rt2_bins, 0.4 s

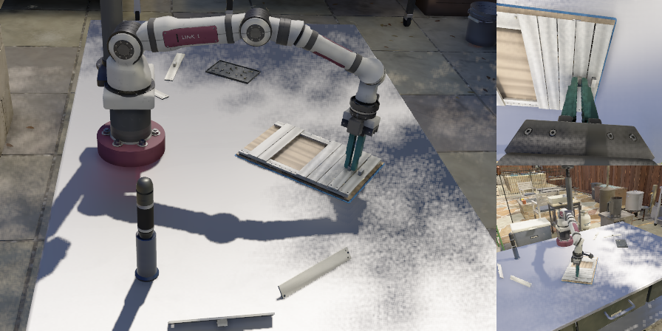R 539 -133 36, -5 -6 -100, 77 -64 0, 7. Camera 69 -1439 925, 13 82 -56, 99 -12 7

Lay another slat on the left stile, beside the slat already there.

0 128 128 125 128 128 128 255
